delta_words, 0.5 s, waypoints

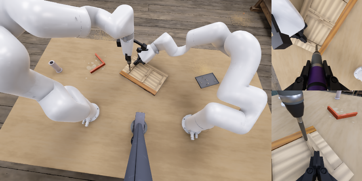R 8 735 566, -76 57 -32, -39 -1 92, 0. L -45 589 507, 0 100 0, -12 0 -99, 29. Camera 785, 0 91 41, 100 0 0

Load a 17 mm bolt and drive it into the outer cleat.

R right 1 down 3 near 1 tipaway 0 L left 1 down 6 near 2 tipaway 0 close 29
